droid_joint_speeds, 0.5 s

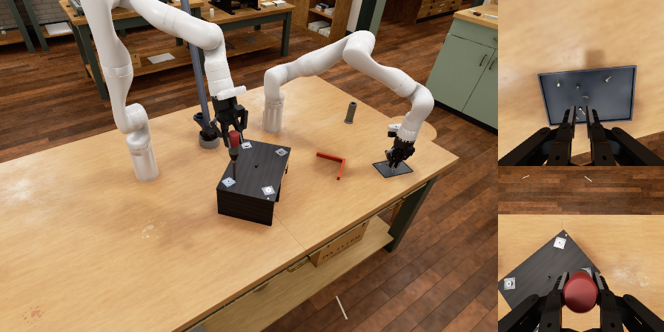R joints 12 4 -33 104 21 57 127, 415 -110 332, 39 1 -92, 1 -100 -1, 36. L joints -12 56 29 71 -28 59 -114, 599 596 44, 0 0 -100, 35 94 0, 16. Camera 1112 -519 932, -62 42 -66, 54 84 2

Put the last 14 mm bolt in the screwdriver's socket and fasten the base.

[0.00, 0.01, 0.00, 0.02, 0.01, -0.02, -0.02, 0.70, 0.00, 0.03, -0.01, 0.01, -0.02, -0.04, 0.00, 0.82]
